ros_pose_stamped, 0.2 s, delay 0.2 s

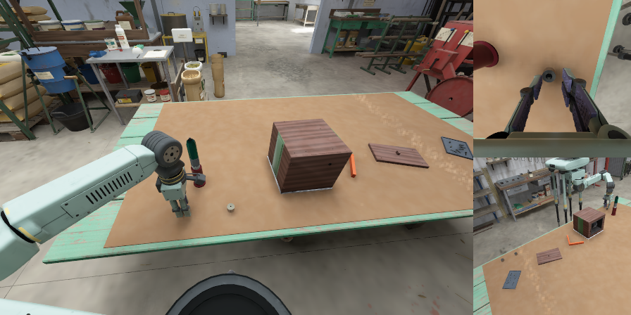R 573 129 42, 0 0 -100, -100 -1 0, 36. Base. Head -6 43. Camera 239 -9 554, 73 -8 -68, -11 -99 0
pose: {position: {x: 0.5730, y: 0.1290, z: 0.0420}, orientation: {x: 0.709, y: -0.705, z: 0.001, w: 0.001}}
gripper: {position: 0.0365}
base: {forward: 0.0000, left: 0.0000, turn_left: 0.000}
head: {pan: -0.106, tilt: 0.749}

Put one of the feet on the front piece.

pose: {position: {x: 0.5759, y: 0.1269, z: 0.0383}, orientation: {x: 0.708, y: -0.706, z: 0.001, w: 0.001}}
